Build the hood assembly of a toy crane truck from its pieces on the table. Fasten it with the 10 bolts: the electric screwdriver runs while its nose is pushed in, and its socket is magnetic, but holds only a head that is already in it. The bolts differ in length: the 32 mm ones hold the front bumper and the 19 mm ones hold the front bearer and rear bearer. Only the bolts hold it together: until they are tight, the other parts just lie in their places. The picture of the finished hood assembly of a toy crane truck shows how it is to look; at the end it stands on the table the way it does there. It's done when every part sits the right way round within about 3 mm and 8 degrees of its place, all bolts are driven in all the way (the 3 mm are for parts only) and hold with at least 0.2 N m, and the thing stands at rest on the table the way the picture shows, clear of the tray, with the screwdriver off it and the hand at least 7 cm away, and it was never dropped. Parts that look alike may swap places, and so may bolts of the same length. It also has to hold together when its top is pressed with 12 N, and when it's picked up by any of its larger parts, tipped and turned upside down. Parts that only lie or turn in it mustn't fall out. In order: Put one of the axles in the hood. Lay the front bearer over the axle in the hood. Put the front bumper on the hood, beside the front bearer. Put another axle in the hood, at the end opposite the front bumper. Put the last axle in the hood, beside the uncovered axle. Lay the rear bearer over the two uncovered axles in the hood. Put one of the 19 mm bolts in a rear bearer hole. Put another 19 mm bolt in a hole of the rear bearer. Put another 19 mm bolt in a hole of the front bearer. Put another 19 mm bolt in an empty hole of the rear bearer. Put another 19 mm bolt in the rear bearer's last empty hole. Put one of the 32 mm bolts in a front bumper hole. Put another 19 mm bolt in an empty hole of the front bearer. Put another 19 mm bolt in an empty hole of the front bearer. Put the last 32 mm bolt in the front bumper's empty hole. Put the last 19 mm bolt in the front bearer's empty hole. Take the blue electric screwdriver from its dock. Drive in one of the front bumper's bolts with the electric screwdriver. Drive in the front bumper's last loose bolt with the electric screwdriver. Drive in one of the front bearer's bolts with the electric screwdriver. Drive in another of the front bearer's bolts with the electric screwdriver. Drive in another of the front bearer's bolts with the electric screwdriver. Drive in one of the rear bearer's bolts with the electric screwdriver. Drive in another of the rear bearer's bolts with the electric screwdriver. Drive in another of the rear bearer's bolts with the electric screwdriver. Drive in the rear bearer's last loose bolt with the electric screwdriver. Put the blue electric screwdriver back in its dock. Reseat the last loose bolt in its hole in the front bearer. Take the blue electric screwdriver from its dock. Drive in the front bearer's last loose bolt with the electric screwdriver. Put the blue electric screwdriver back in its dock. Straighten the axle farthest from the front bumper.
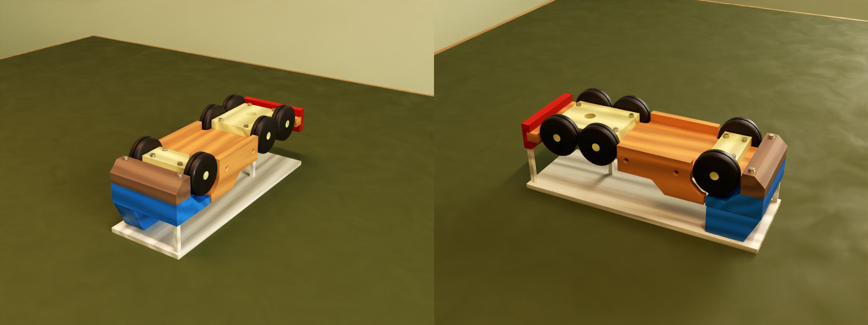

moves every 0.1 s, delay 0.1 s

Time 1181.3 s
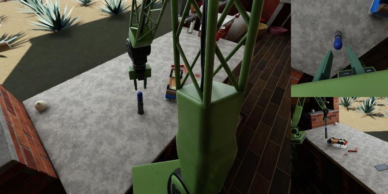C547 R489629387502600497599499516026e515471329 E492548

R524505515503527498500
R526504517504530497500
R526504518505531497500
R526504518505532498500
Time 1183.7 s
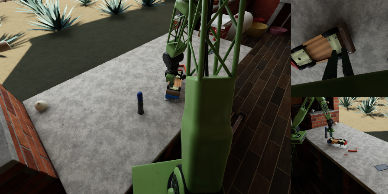C547 R541657421514599508459513410013e535489368 E492548

hold
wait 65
R500501500
R500503500
R499505500
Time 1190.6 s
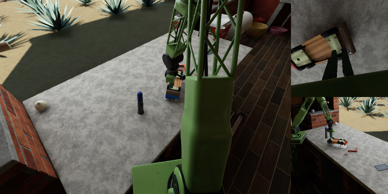C547 R541657421514599509459514410013e535489369 E492548

R499507499501500500500
R499507499
R500506500
R500505500
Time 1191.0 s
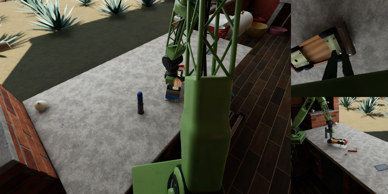C547 R541660420514599509459514410013e534491371 E492548

R500505500
hold
R500502501
R500500500500500500487
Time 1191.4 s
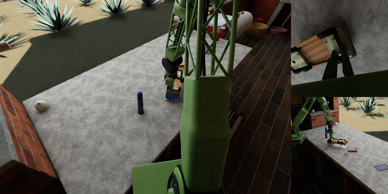C547 R541662420514599509459514410013e534492372 E492548

R500500500
hold
hold
hold
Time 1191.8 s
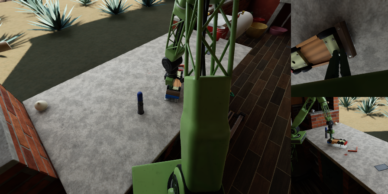C547 R541662420514599509459514410006e534492372 E492548

hold
hold
hold
hold
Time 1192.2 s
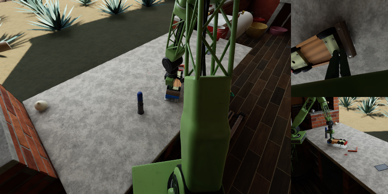C547 R541662420514599509459514410006e535492372 E492548

hold
hold
hold
hold
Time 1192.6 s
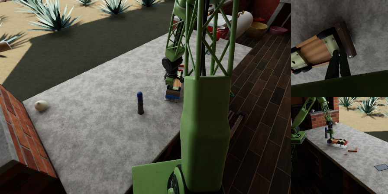C547 R541662420514599509459514410006e534492372 E492548

hold
R500500500499500501500
R500499500498500502500
R500499500498500503500
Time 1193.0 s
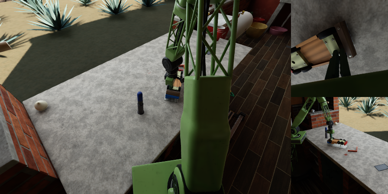C547 R541662420512599508459512410006e535492372 E492548

R500499500497500504500
R500500500497500505500
R500500500497500505500
R500500500498500505500
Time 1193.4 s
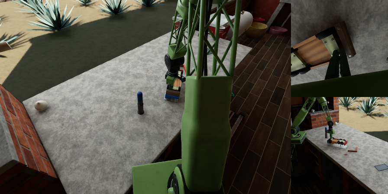C547 R540662420507600504458506409006e538492373 E492548

R500500500498500505500
R500500500497500505500
R500500500497500505500
R501501501498500505500
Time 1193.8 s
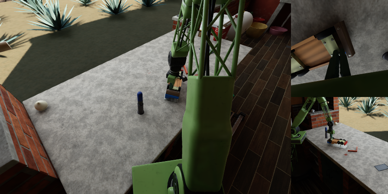C547 R540661420500600499458499409006e541492373 E492548

R501501501498500505500
R500501501497500505500
R500501501498500505500
R500501500498500505500
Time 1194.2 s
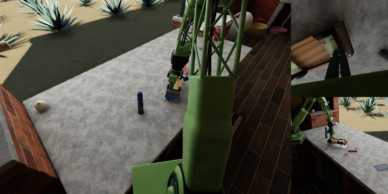C547 R540661420492599494459491409006e544493374 E492548

R501501501498500505500
R500501501498500504500
R500501501499500503500
hold
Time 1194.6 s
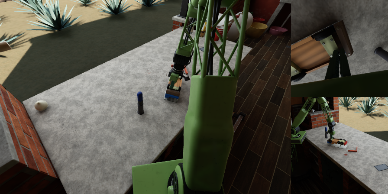C547 R540661420486599491459486410006e546494376 E492548

R501501501
hold
hold
hold
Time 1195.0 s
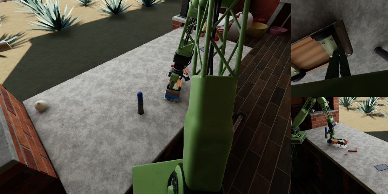C547 R539661420485599491460486410006e546494376 E492548

hold
hold
hold
hold
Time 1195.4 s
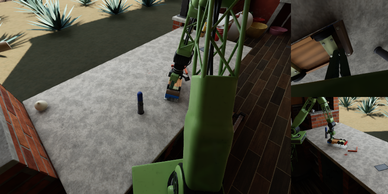C547 R539661420486599491460486410006e546494376 E492548

hold
hold
hold
hold
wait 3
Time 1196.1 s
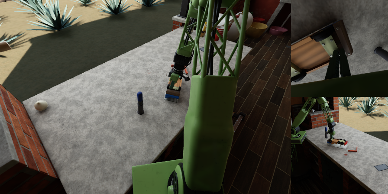C547 R540662420486599491460486410006e546495376 E492548

hold
hold
hold
hold
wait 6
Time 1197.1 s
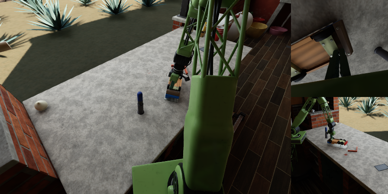C547 R540662420486599491460486410006e546495376 E492548

hold
hold
hold
hold
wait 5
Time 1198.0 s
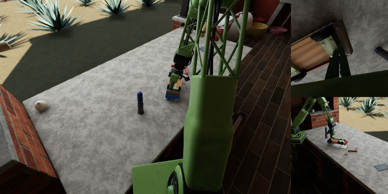C547 R540662420486599491460486410006e546495376 E492548

hold
hold
hold
hold
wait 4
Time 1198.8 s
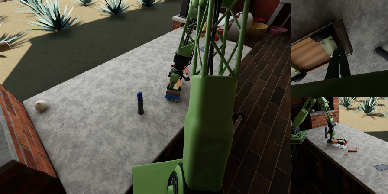C547 R540662420486599491460486410006e546495376 E492548

hold
hold
hold
hold
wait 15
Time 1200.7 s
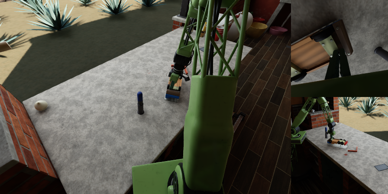C547 R540662420486599491460486410006e546495376 E492548

hold
hold
hold
hold
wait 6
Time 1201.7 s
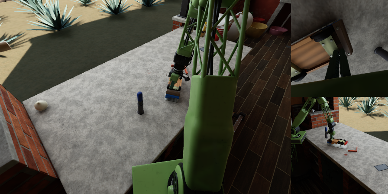C547 R540662420486599491459486410006e546495376 E492548

hold
hold
hold
hold
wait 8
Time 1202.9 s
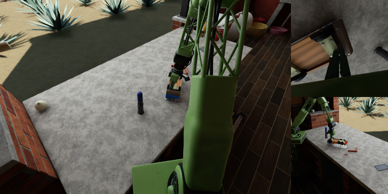C547 R540662420485599491459486410006e546495376 E492548

hold
hold
hold
hold
hold
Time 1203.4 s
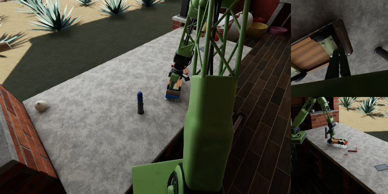C547 R540662420485599491459486410006e546495376 E492548

hold
hold
hold
hold
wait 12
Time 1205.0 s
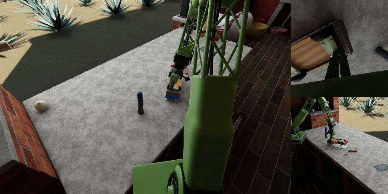C547 R540662420486599491459486410006e546495376 E492548

hold
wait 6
R500499500500500500514
R500499500500500500506
hold
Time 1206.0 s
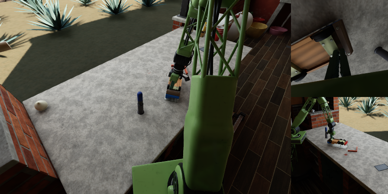C547 R540662420486599491460486410017e546494376 E492548

hold
hold
R500500500500499499500
R501500500501498498500
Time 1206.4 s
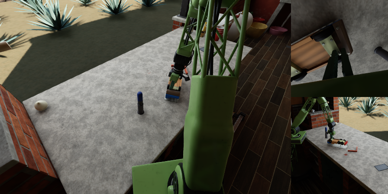C547 R540662420486599491460486409012e546494376 E492548

R501500500503497497500
R501501500503495496500
R500501501503494495500
R500502501504494495500
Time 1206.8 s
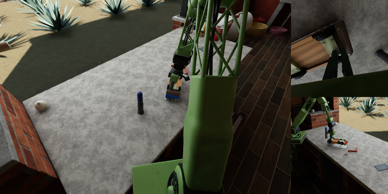C547 R540662420492600495466492406012e544494375 E492548

R501501501504494495500
R501502501503494496500
R500502501503496497500
R500501500502498498500
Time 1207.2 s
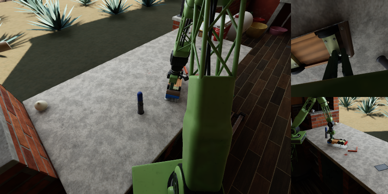C547 R540663421498600500473499404012e541493374 E492548

R499500500501499499500
hold
R500500500
hold
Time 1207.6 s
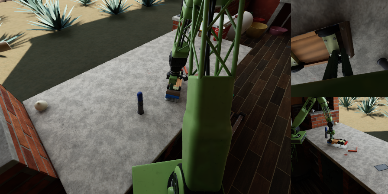C547 R540663421499600501474500403012e541493374 E492548

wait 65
R500501500500500500488
hold
hold
hold
hold
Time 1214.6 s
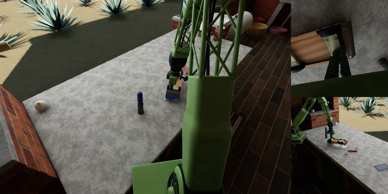C547 R540663421499600501474500403006e541493374 E492548

hold
hold
R500501500499500501500
R500501500499500502500
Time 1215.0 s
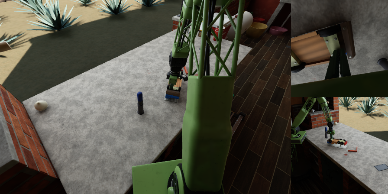C547 R540663421499600501474501403006e541493375 E492548

R500502499498500503500
R500502499498500504500
R500502500498500504500
R500502500498500504500
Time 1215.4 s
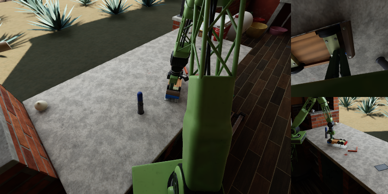C547 R540663420495600498474497403006e543494375 E492548

R500502500498500504500
R499502500498500505500
R499502500498500506500
R499502500498500506500
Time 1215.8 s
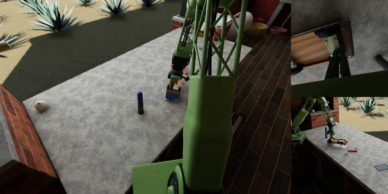C547 R540663420489599495475493404006e545494376 E492548

R500502500498500505500
R500502501497500505500
R500502501497500505500
R500502501498500505500
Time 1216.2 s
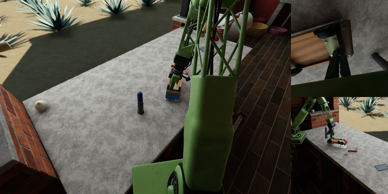C547 R540662420483598492476488404006e547495377 E492548

R500502501498501506500
R500502501498501506500
R500502501498500505500
R500502501498500505500
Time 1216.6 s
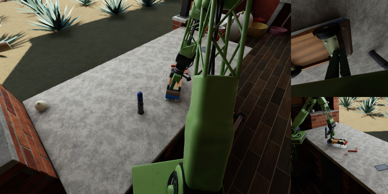C547 R539662420477597489476484404006e550496378 E492548

R500502501498500505500
hold
R501503501499501502500
hold
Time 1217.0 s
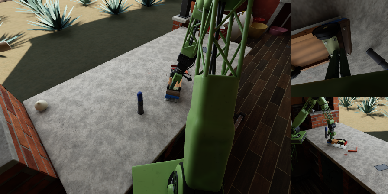C547 R539662420473595487477481405006e552497379 E492548

hold
hold
hold
hold
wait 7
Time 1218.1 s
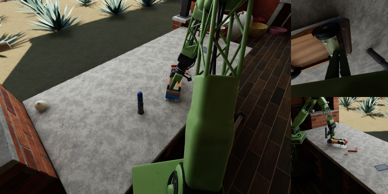C547 R539662420472595487477480405005e552497379 E492548

hold
hold
hold
hold
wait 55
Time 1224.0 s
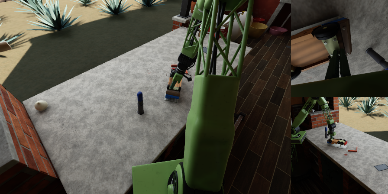C547 R539662420471595487477480405005e552497379 E492548

hold
hold
hold
hold
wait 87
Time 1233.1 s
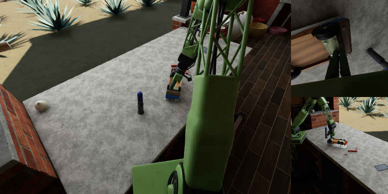C547 R539662420472595487477480405005e552497379 E492548

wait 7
R501503501
R500502501
R500501500
R500500500
R500500500500499499500
R500500501500500497500
R500500501501500496500
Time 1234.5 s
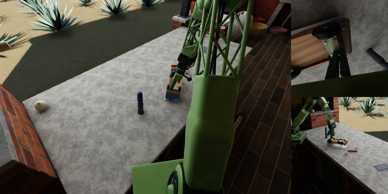C547 R539662420473596487476480405005e551497378 E492548

R501500500501500496500
R501500500500500495500
R500500501500500494500
R500500501501500494500
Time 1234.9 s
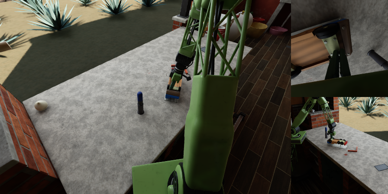C547 R539662420482598488475483405005e548496378 E492548

R501500500501500495500
R501500500500500495500
R501500500500500495500
R500500500500500494500
